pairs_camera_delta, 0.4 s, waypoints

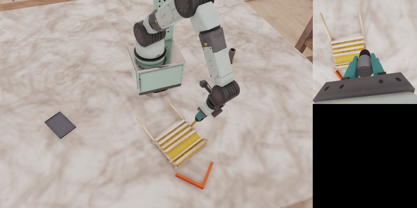R 202 45 1011, -19 40 90, 78 -50 38, 36. Camera 1010, 0 -62 -78

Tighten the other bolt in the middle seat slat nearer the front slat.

position x=+9 y=+13 z=-4 rotation rx=+4.3 ry=-3.1 rz=+2.4 grip=-36
